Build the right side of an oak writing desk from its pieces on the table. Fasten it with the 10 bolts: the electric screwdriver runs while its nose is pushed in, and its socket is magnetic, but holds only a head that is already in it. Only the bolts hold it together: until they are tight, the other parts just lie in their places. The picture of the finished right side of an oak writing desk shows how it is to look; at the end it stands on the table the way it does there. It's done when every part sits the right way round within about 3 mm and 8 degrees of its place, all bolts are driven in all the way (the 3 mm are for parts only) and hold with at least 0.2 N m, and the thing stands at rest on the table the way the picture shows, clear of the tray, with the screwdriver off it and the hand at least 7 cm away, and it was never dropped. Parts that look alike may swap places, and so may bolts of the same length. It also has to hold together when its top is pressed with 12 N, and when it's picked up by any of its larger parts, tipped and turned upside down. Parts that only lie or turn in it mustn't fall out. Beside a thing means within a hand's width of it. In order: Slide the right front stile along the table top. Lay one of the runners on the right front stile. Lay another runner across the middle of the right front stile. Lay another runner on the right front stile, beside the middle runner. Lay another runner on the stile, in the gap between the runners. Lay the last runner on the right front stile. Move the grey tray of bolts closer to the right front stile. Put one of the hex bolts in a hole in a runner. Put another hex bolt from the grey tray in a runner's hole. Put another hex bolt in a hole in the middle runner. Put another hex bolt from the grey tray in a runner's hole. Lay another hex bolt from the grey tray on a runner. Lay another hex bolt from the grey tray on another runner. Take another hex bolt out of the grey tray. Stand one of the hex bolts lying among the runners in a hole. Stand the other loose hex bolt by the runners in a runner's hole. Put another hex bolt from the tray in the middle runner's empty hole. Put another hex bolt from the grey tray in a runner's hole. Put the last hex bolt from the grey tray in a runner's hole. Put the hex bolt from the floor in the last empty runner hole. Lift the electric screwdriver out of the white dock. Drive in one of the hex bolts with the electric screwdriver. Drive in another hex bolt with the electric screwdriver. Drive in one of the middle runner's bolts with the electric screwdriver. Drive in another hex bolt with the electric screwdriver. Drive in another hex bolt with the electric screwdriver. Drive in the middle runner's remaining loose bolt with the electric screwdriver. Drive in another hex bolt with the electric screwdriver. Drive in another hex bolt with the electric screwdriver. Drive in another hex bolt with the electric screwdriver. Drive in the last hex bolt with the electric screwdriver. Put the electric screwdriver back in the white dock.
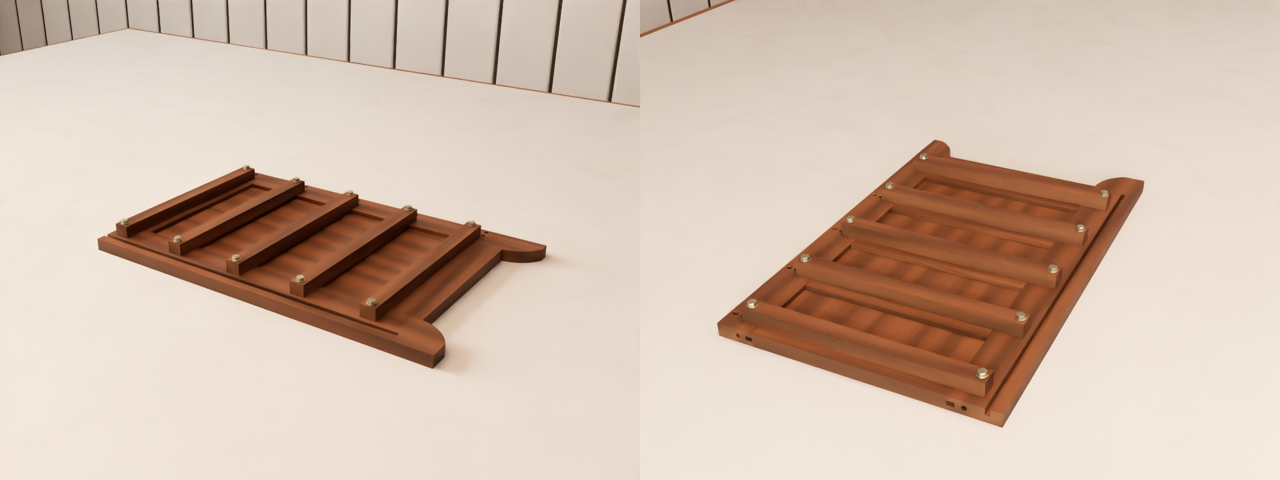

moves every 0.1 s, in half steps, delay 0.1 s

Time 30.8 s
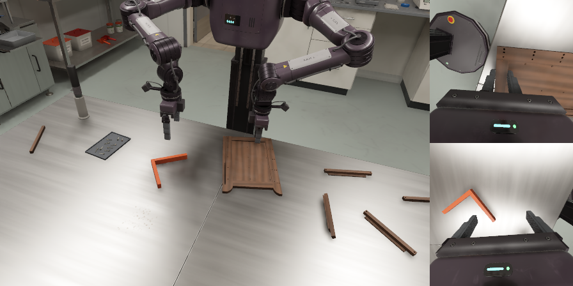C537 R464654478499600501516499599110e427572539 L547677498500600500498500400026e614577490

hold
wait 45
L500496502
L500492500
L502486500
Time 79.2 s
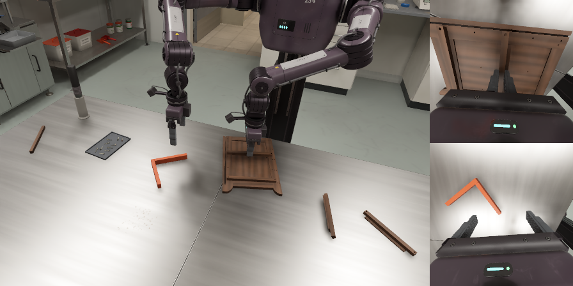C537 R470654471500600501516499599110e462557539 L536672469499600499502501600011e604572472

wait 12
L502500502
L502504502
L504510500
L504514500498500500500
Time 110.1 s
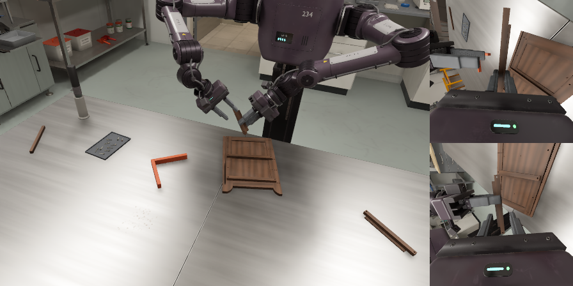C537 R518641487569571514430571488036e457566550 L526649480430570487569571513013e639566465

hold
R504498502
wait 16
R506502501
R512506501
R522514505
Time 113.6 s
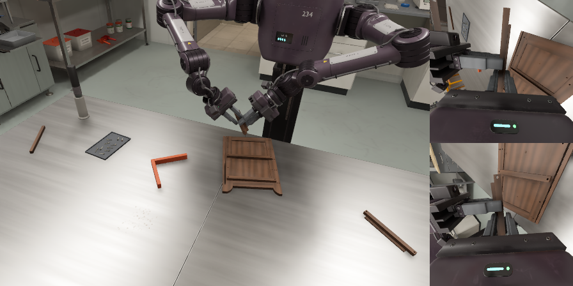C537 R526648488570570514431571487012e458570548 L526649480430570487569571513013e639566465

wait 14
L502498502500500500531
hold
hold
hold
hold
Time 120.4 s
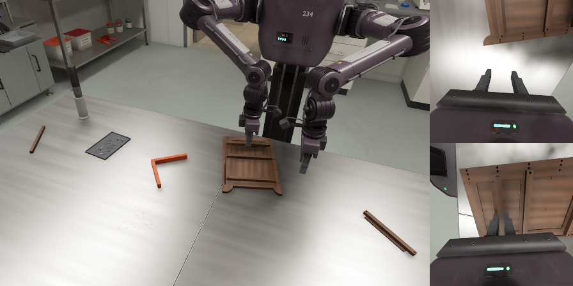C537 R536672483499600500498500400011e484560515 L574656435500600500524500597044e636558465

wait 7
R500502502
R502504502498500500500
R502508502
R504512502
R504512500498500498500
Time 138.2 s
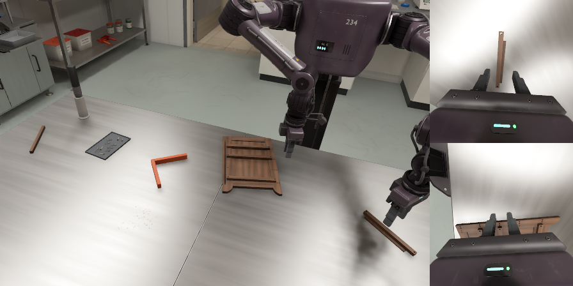C537 R570668466500600499498499400024e516558499 L630664390500600501412500452048e672572447

L507538507
L505542505
L506538503500498500500
L504528502
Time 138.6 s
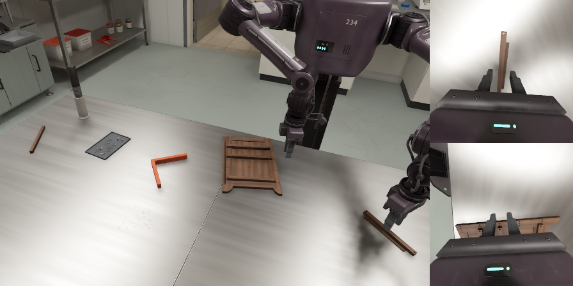C537 R570668466500600499498499400024e516558499 L632672390501600500412501452038e672576447

L504518502
L500510504
L500506504
L500502504
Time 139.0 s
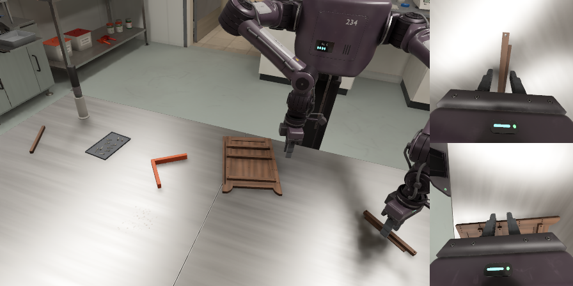C537 R570668466500600499498499400024e516558499 L632677390501600500413501451038e670579447

hold
L500498504498500500462
hold
L501496504500500500500
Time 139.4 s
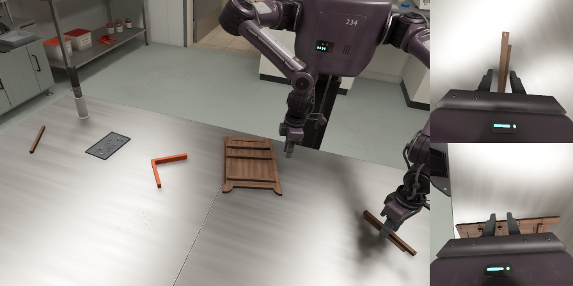C537 R570668466500600499498499400024e516558499 L632678390501600500413500451038e671579447

hold
hold
L500498504
hold
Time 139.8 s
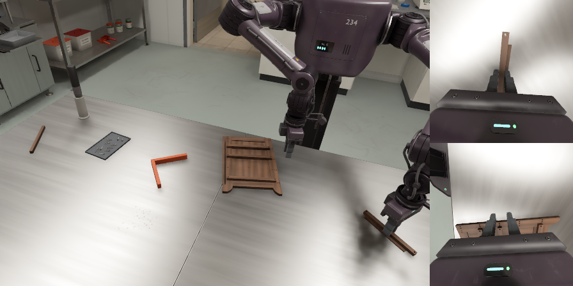C537 R570668466500600499498499400024e516558499 L632677390501600500413500451012e671579447

hold
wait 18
L500494504
L500486504
L502478502
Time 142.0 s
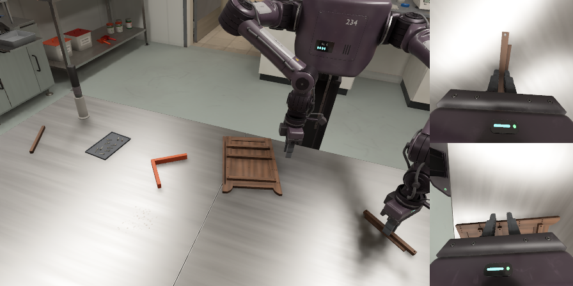C537 R570668465500600499498499400024e516558499 L632677390501600500413501451011e671579447

L502474502e494484499
L500474502
L500478502
L500484504
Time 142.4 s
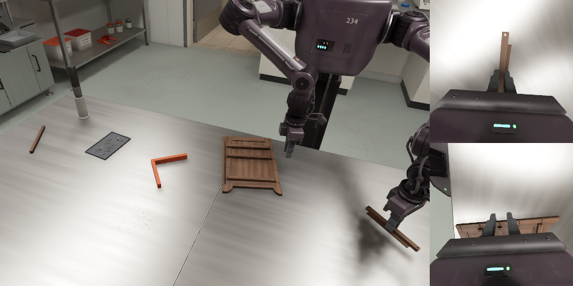C537 R570668466500600499498499400024e516558499 L632672390501600500413500451011e672576447

L500486504
hold
hold
hold
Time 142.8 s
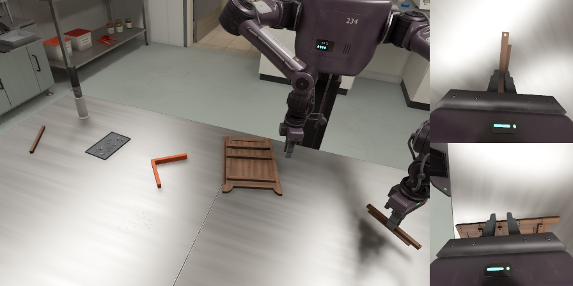C537 R570668466500600499498499400024e516558499 L632670390501600500413500451011e673574447

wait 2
B500495500
B500482500
B500466500
B500454500
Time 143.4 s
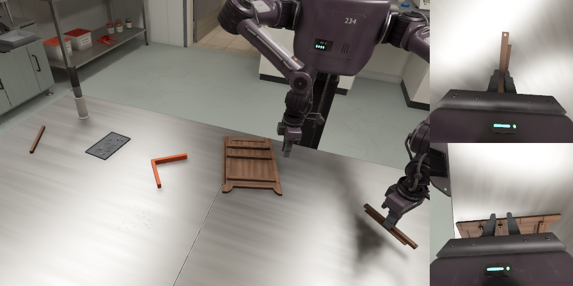C537 R566668467499600499498499400024e513558500 L629671391500600500413500451011e670575448

B500448499
L498496504 B500446499
B500451500
B500462500
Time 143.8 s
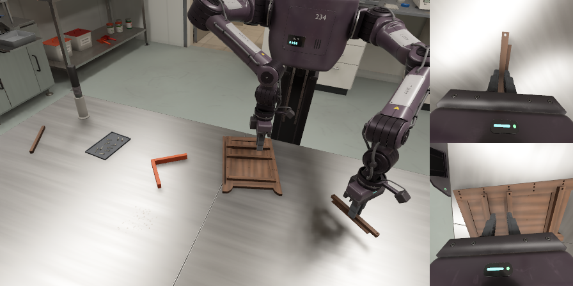C537 R542668475500600499498499400024e492558507 L604670399501600500413501451011e648574455

B500476500
hold
hold
hold
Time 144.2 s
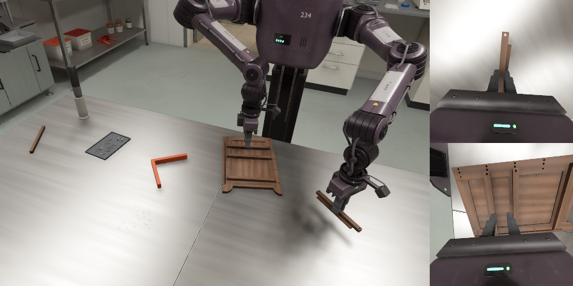C537 R534668478500600499498499400024e482558511 L597670402501600500413501451011e638575459

hold
hold
hold
hold
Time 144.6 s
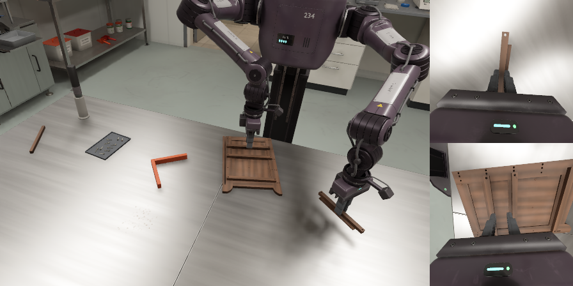C537 R535668477500600499498499400024e482558511 L598670402501600500413500451011e638575459

hold
hold
hold
hold
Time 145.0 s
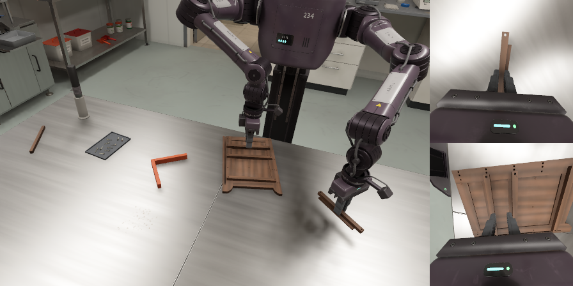C537 R535668477500600499498499400024e482558511 L598670402501600500413500451011e638575459

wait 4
R498498504 L500498504
R493496507500502500500 L493496509500508500500
R484492514500506500500 L482496518500516500500
R469486524500512500500 L468494528500528500500
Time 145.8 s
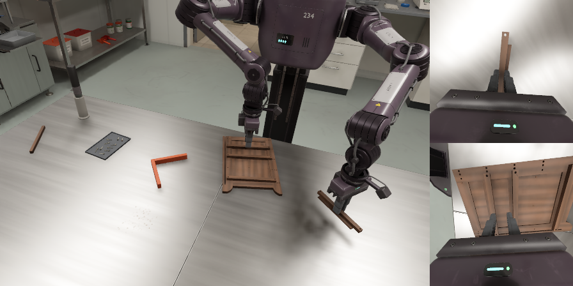C537 R534667478500600499497499400024e481558511 L596670403500600500411500455011e638574459

R451482534500518500500 L457492539500542500500
R436476544500522500500 L443490553500556500500
R427472553502526500500 L434490562500566500500
R422472559502526500500 L429492566500572500500
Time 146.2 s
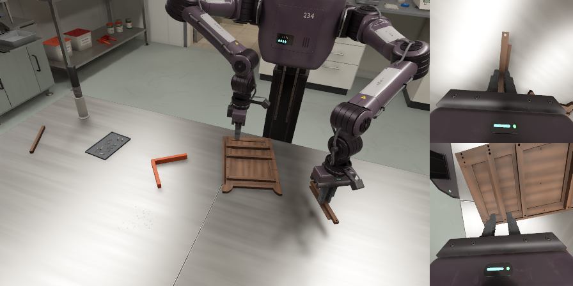C537 R523663486500600499482499402024e472556520 L586669412500600500401500489011e637572459

R422474557502526500500 L427492566500572500500
R432476548502524502500e451512583 L425492565500572500500
R447480538502520502500 L427494566500572500500
R464488528502514500500 L432494564500572500500e449482504
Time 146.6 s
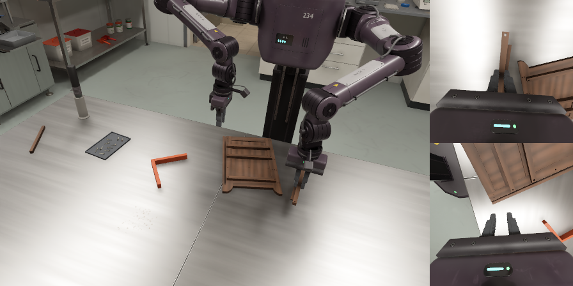C537 R507658498499600500464500407024e459555539 L569667426501600499410501544011e631569458

R480492516500508500500e491500525 L434494562500572500500
R493494507 L434494562500572500500
L430492564500572502500
L432496560500570500500
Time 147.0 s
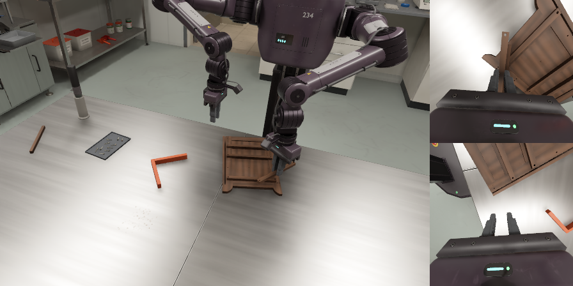C537 R503656500500600500459500409024e456556547 L552666442500600499453501588011e616564460

L435498556500566500500
L443504549500556500500
L457510539500544502500
L475516525500528502500
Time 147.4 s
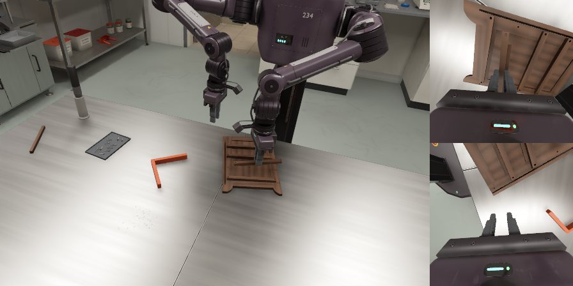C537 R503656500500600500459500409024e456556547 L540667451500600499491501600011e606563463

L488518515500514500500
L495514505
L500510502
L502504502
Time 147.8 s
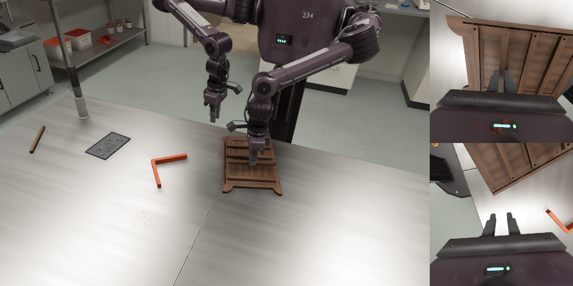C537 R503656500500600500459500409024e456556547 L536671454500600499501501600011e602565465

hold
hold
L502498500500502500500
hold
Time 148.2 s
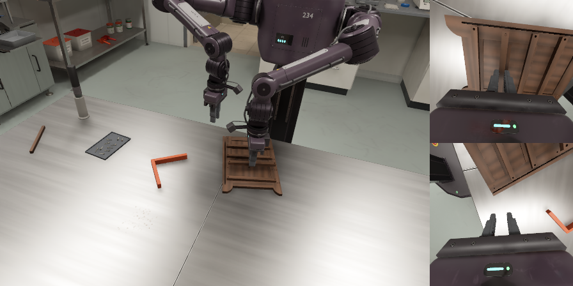C537 R503656500500600500459500409024e456556547 L536671454500600499501501600011e602565465

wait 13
L502500502
L502504502
L500510502
L500514502500500502500
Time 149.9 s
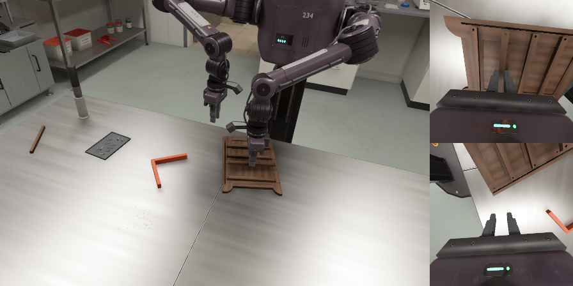C537 R503656500500600500459500409024e456556547 L536672454500600499502501600011e601565465

L500514502
L502510500
L502506500
L502506500
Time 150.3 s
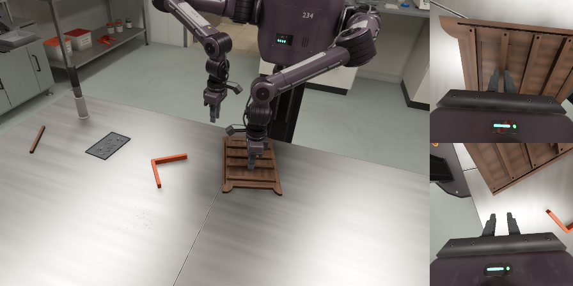C537 R503656500500600500459500409024e456556547 L536675454499600499502501600011e600568465

L502506502
L502506502
hold
hold
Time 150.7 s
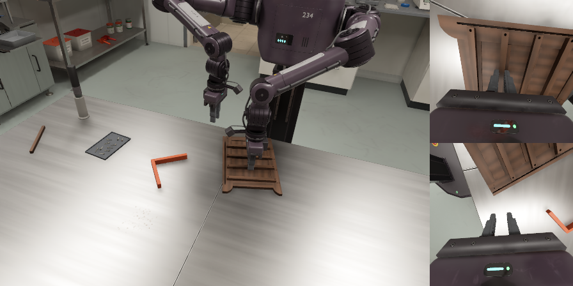C537 R503656500500600500459500409024e456556547 L536675454500600499502501600011e600568466

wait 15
L502502502
L500502500
hold
hold
L500502502
hold
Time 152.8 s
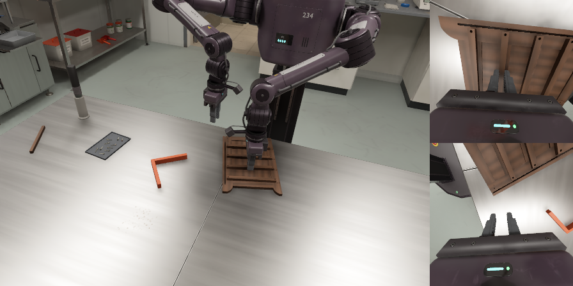C537 R503656500500600500459500409024e456556547 L535676453499600499502501600011e600568465

hold
hold
L500502502
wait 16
L501502504
L503502504
L505502505
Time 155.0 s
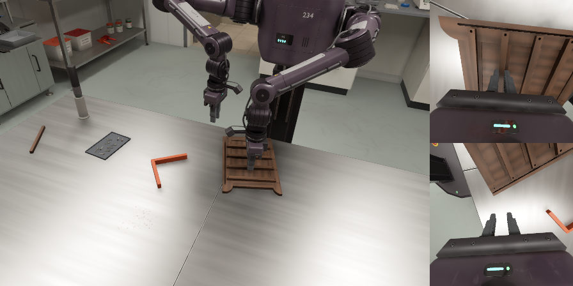C537 R503656500500600500459500409024e456556547 L535676454499600499502501600011e600568466

hold
hold
L505502505
hold
L505502507
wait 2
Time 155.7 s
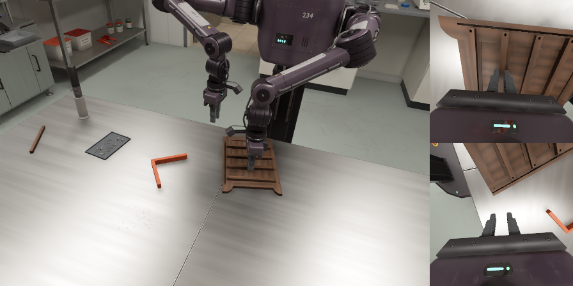C537 R503656500500600500459500409024e456556547 L536676454498600498502502600011e601568465

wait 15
L505502505500500498514
L505502505500500498513
hold
hold
hold
hold
hold
hold
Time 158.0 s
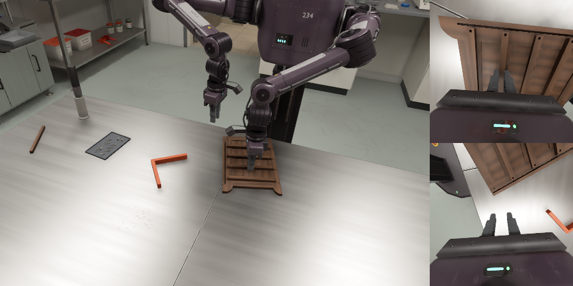C537 R503656500500600500459500409024e456556547 L536676454499600498502502600011e601568465

L504500502
hold
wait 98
R500500502
R494500497 L502494502
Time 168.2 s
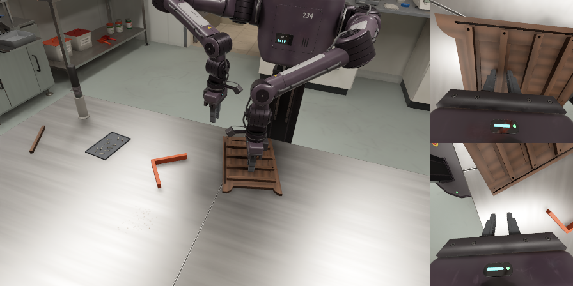C537 R503656500500600500459500409024e456556547 L536676454500600498502502600024e600568465

R483498490 L502488502
R468496480 L504480500
R453496470 L504476500
R438498460 L502474502
